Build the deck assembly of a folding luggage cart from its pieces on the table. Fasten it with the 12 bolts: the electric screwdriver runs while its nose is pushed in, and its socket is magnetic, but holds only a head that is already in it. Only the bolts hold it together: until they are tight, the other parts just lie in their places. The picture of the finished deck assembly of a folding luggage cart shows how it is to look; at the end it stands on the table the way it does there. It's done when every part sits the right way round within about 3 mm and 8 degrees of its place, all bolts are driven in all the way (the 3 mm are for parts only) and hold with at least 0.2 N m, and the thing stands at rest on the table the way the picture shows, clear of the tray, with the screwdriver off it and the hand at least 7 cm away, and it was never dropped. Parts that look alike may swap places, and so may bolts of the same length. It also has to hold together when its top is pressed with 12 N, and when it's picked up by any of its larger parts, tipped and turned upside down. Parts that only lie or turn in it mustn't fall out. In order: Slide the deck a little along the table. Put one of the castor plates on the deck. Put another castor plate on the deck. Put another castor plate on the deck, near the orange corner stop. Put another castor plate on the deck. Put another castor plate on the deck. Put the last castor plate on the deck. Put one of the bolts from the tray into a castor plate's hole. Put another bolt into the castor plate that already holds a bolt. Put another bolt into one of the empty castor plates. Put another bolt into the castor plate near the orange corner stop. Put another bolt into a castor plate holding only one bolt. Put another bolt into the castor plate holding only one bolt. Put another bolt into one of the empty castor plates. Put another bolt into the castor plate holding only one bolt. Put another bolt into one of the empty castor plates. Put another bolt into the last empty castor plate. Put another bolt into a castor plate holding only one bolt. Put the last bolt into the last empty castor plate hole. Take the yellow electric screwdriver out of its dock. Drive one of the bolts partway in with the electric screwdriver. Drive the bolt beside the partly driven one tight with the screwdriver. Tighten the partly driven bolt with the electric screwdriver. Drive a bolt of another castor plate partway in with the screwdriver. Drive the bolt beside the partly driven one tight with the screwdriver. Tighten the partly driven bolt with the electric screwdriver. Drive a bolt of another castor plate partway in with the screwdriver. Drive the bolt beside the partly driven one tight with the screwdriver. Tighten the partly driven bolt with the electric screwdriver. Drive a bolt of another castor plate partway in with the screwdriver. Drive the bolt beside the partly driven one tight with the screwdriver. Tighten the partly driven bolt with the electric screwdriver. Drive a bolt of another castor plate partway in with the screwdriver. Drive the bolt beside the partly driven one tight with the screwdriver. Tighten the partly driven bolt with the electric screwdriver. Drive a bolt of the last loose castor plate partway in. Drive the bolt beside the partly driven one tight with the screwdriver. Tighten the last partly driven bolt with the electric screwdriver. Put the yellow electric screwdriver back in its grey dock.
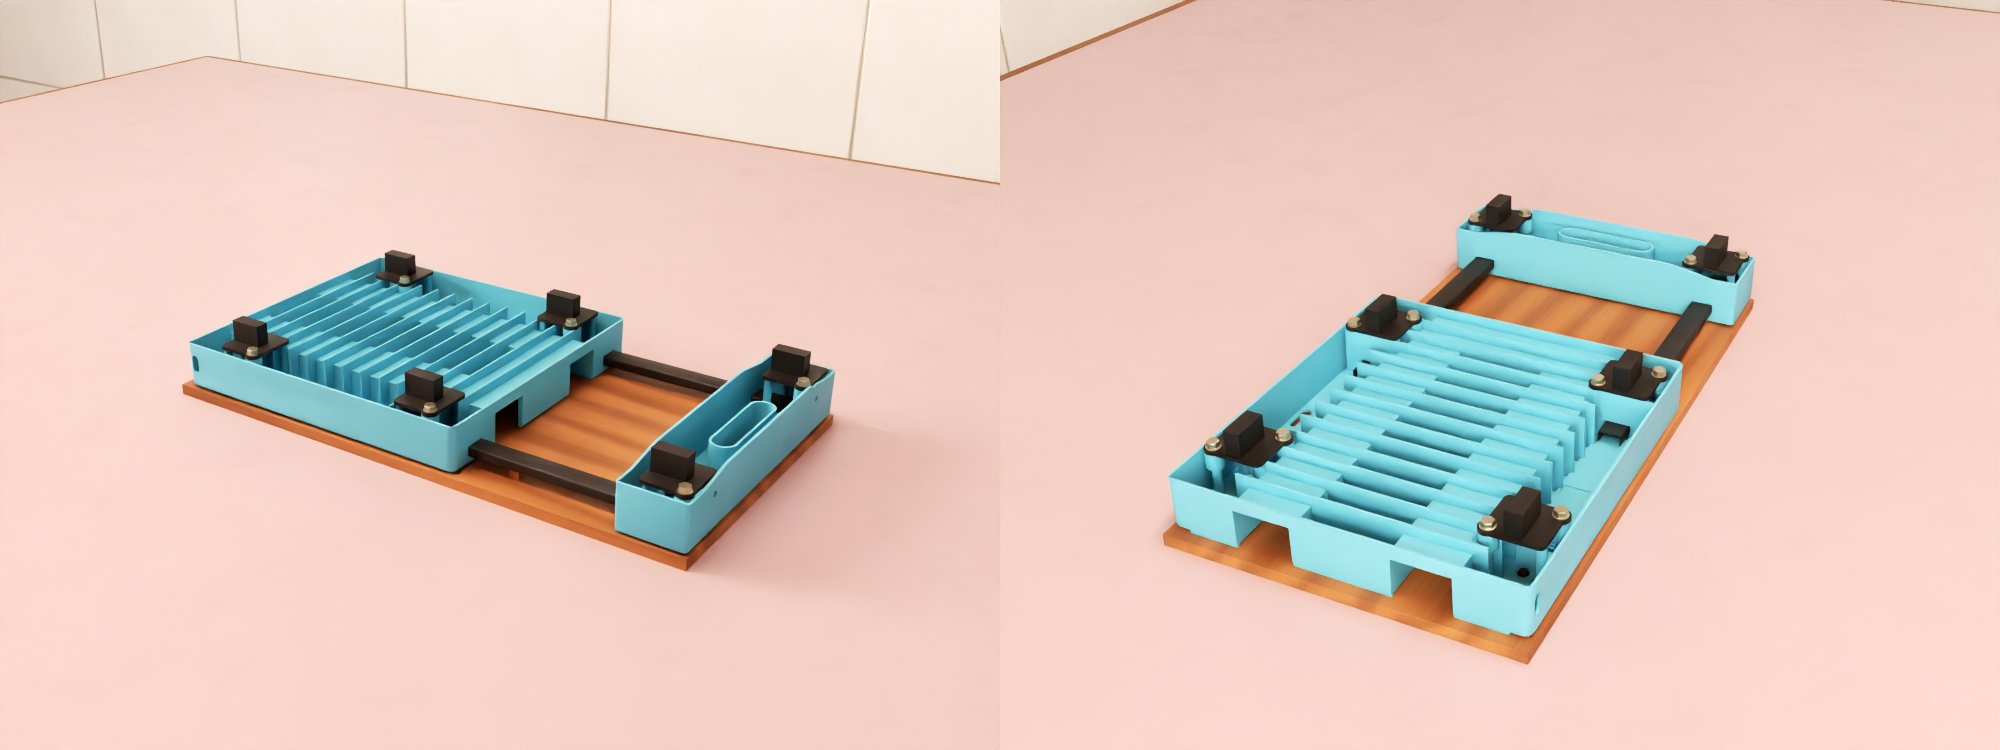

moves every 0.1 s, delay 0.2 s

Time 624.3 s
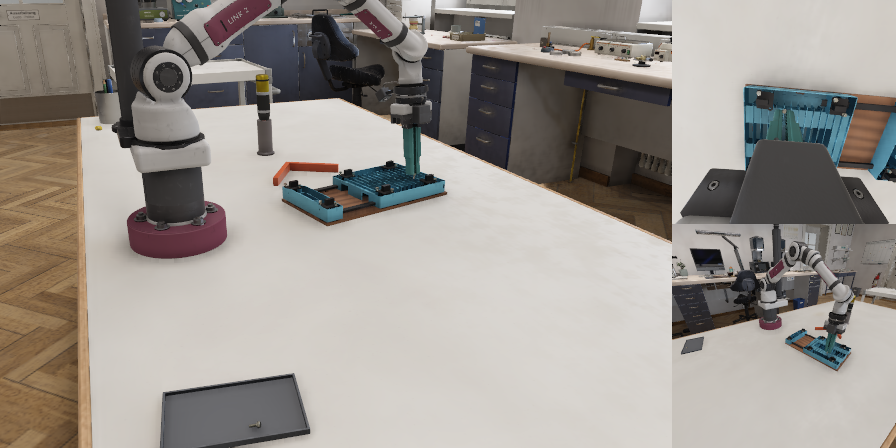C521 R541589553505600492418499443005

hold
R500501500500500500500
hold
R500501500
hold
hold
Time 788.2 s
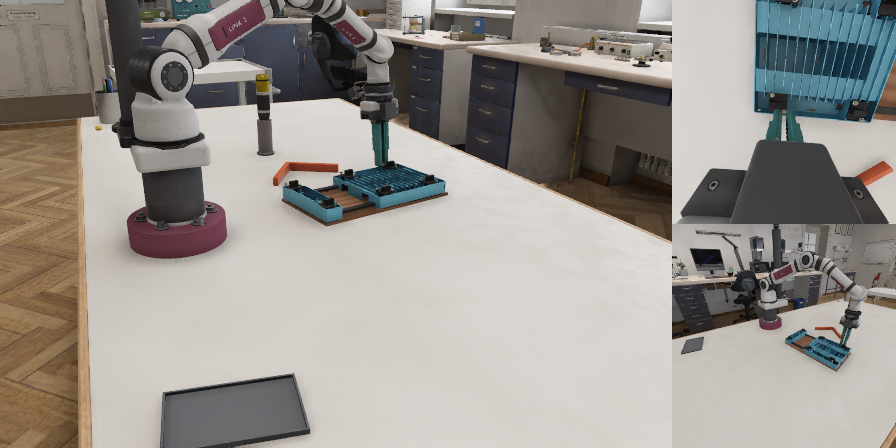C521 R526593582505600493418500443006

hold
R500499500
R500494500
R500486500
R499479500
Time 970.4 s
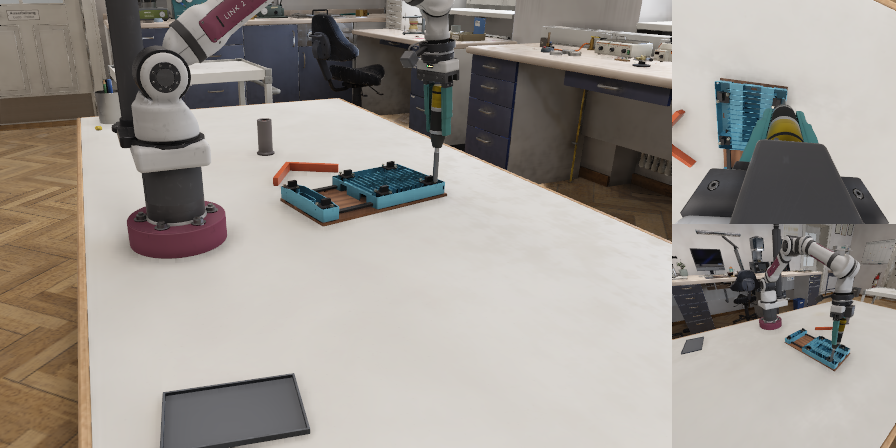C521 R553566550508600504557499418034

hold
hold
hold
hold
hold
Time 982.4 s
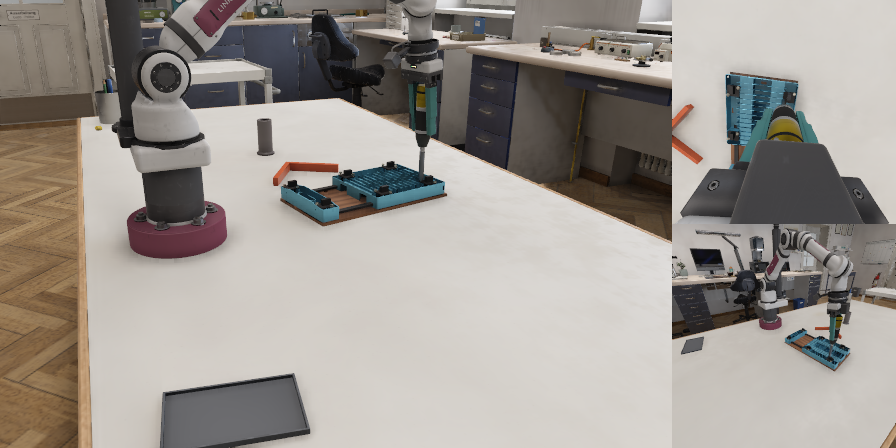C521 R545566552509599506557500418034

hold
hold
R499504500
hold
hold
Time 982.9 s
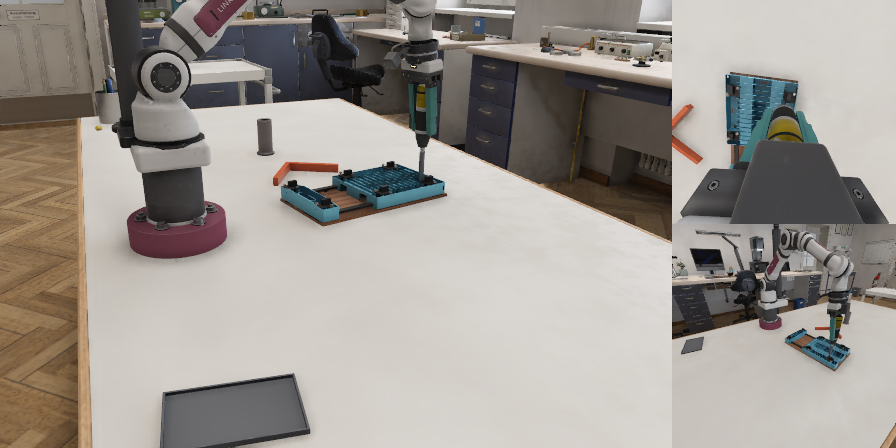C521 R545566552509599506557500418034

hold
hold
hold
R499504499
hold
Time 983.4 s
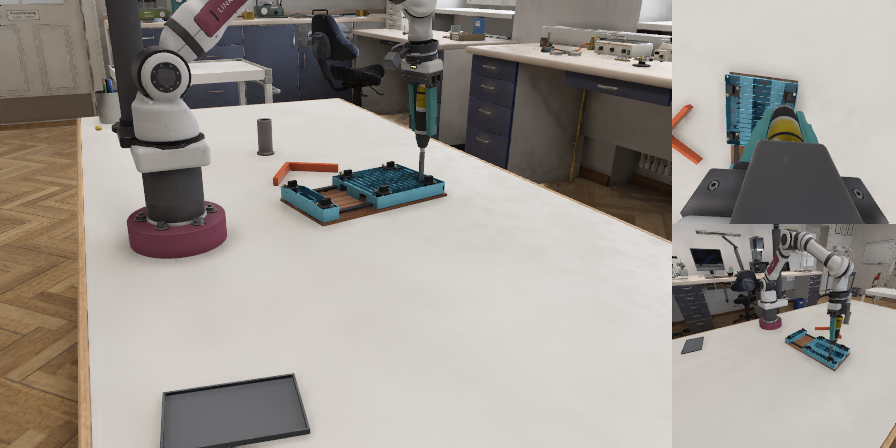C521 R545567552509599506557500418034

R499504500
R499505500
hold
hold
hold
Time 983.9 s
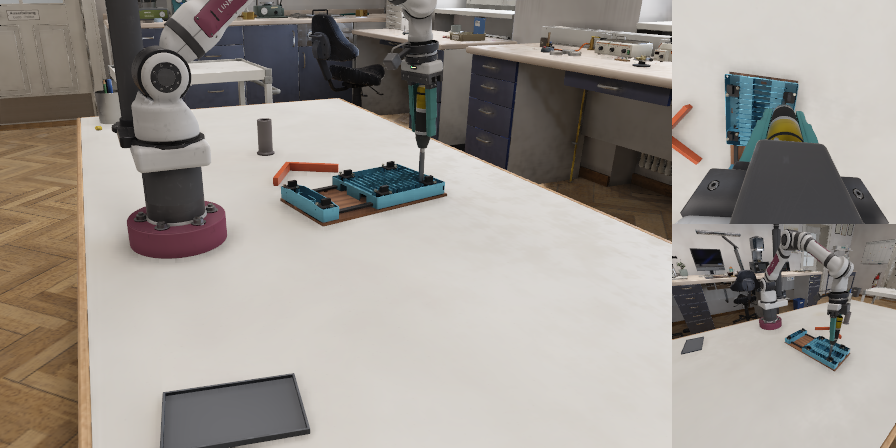C521 R545567552509599506558500418034

hold
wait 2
R499503501499500500500
R498502503497500499500
R497501506496500498500
R496502506495500497500
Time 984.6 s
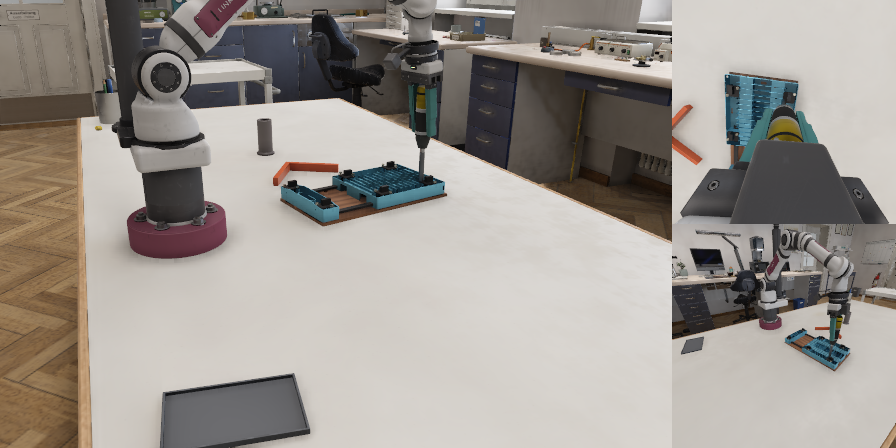C521 R545567552509599505557499418034

R495502507495500497500
R495502507495500497500
R495502508495500497500
R495503508495500497500
R494503508495500497500
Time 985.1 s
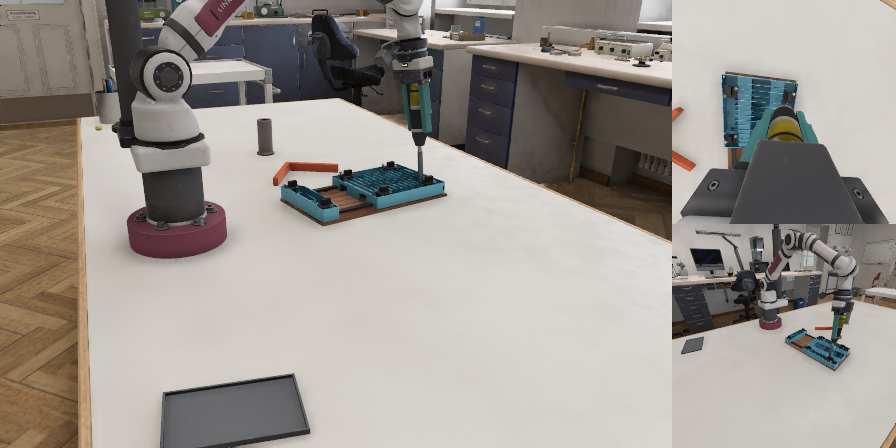C521 R543566555516599494556486419034

R494503508495500497500
R494504508496499497500
R495504508496499498500
R495504508496500498500
R495504508497500498500
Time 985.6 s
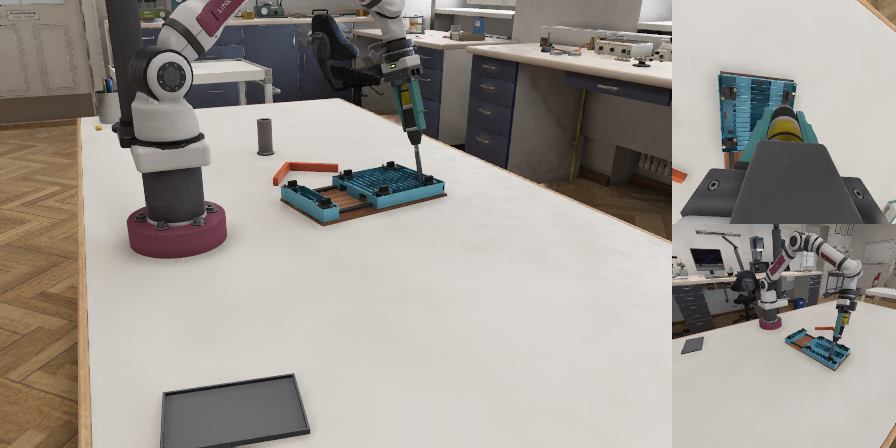C521 R541567559524595481554470421034

R495504507497500498500
R495504507497500498500
R495504507497500498500
R495504506498500498500
R497503505498500499500
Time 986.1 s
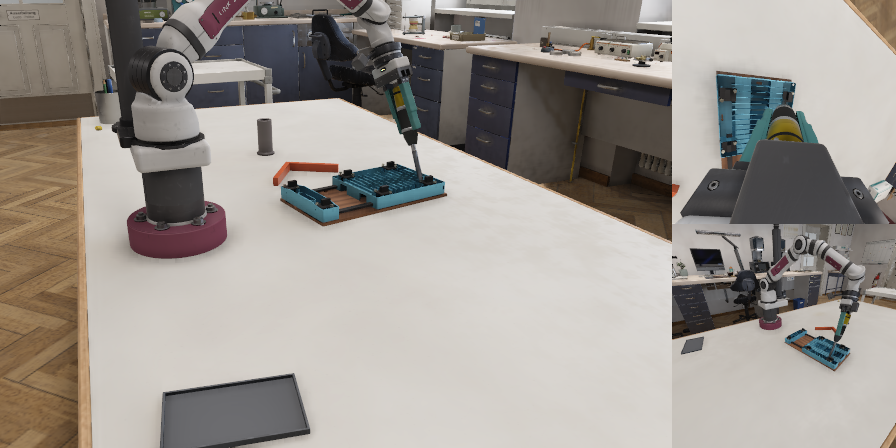C521 R539568562531590470552457426034

R498501502499500500500
R499499500500500500500
R500496499
R502492498501500501500
R503487496503500502500
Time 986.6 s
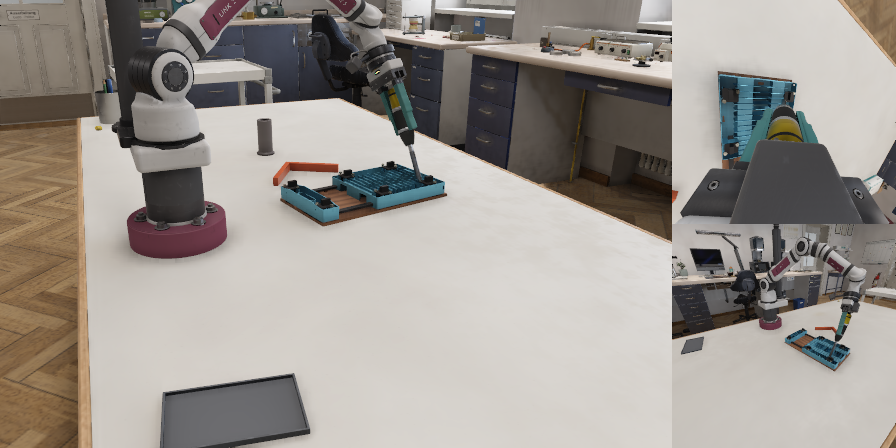C521 R538569564534588467551453428034

R504485496506500504500
R504486498509500506500
R502489504511500507500
R498492512512500508500
R496494520512500508500
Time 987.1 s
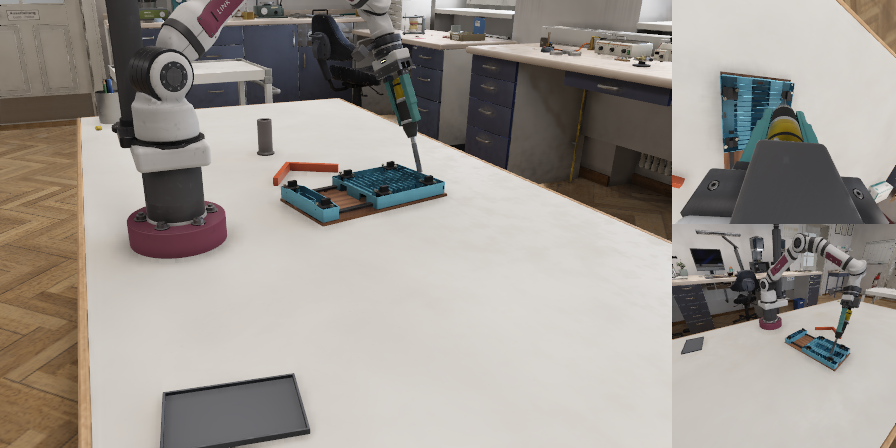C521 R539563562529592474553462424034

R495496525512500508500
R495497526511500507500
R494497524511500506500
R495498520509500506500
R497498514507500504500
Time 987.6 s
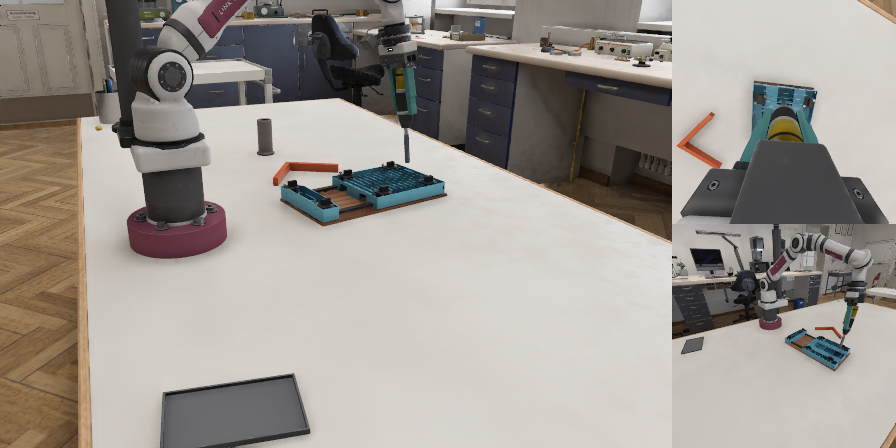C521 R538560572515599494556487418034

R499499508505500503500
hold
hold
hold
hold
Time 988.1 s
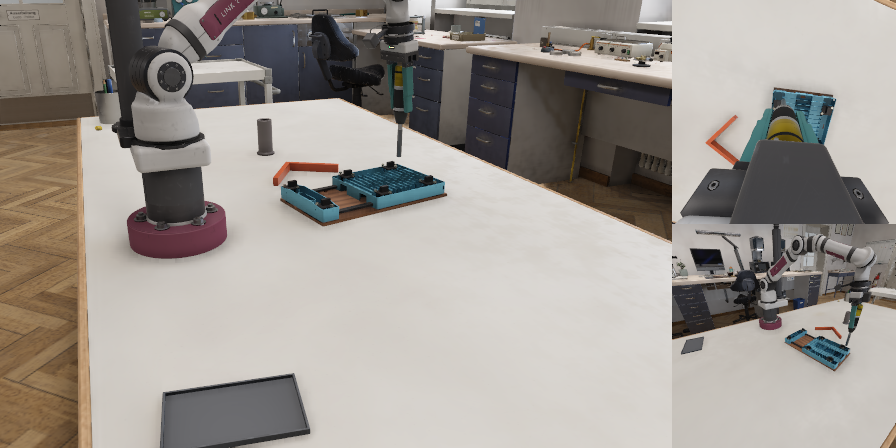C521 R536560579508600506557500418034

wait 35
R499500499
R497502498
R496504497
R496504497
R497504497
R499504498
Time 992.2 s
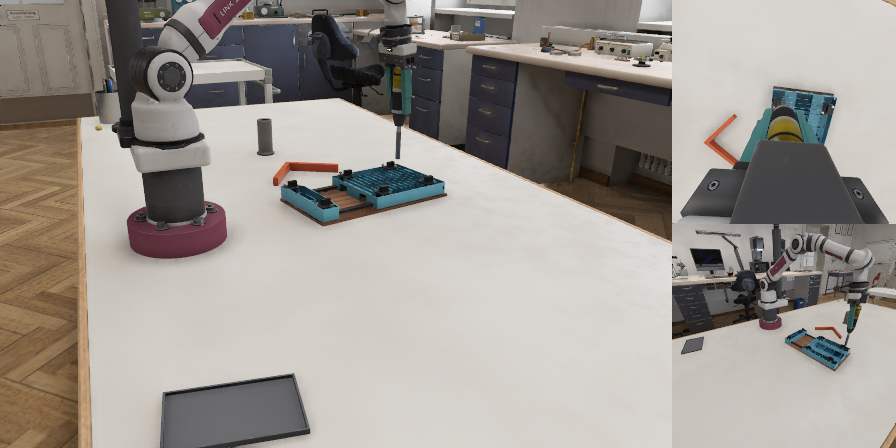C521 R535561578508599506557500418034

R499505499
R499505500
R500504500
R500502500
R499501499
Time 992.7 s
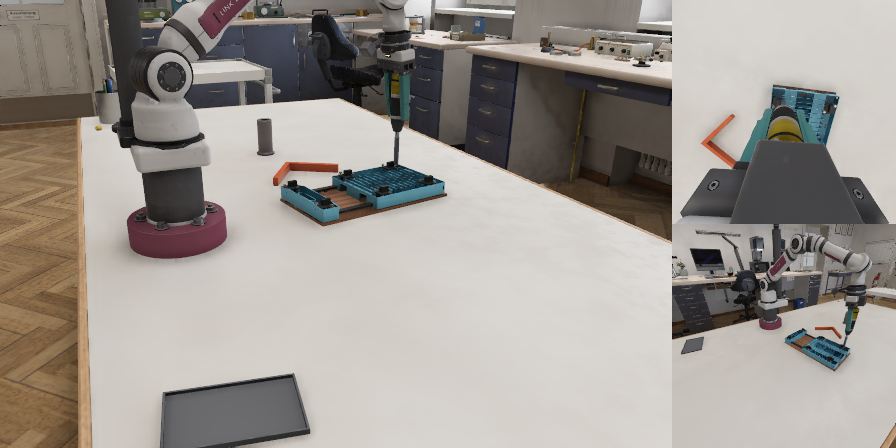C521 R535564577508599506557500418034

R498501499
R498502499
R497502500
R497502499500500500500
R496503498501500499500
